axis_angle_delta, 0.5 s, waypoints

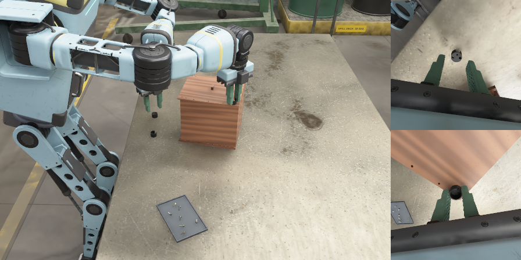R 589 -121 202, 0 0 -100, 78 62 0, 21. L 300 58 48, 0 0 -100, 82 57 0, 40. Base. Camera 491 -1191 881, -2 80 -60, 100 2 0

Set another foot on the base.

right position: 0.0 0.0 -0.1; gripper: 0.0
left position: 0.1 0.1 -2.7; rotation: -0.62 -0.09 0.78 0.1
base: 0.0 0.0 0.0
